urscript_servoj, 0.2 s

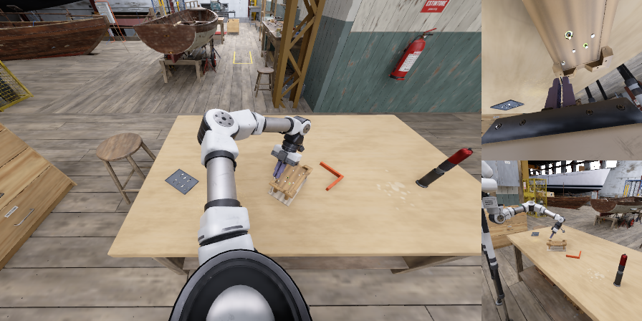R joints -15 103 112 82 62 98 -16, 694 -159 117, -39 31 -87, -70 -72 5, 5. Torso joints 634. Base. Head 0 46. Camera 250 0 667, 69 0 -72, 0 -100 0
servoj([-0.2559, 1.7924, 1.9559, 1.4356, 1.0862, 1.7161, -0.2826])
rq_move(242)
set_torso([0.634])
set_base([0.000, 0.000, 0.0000])
set_head([-0.0011, 0.8041])

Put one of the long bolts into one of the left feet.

servoj([-0.2552, 1.7894, 1.9578, 1.4349, 1.0884, 1.7136, -0.2826])
rq_move(255)
set_base([0.000, 0.000, 0.0001])
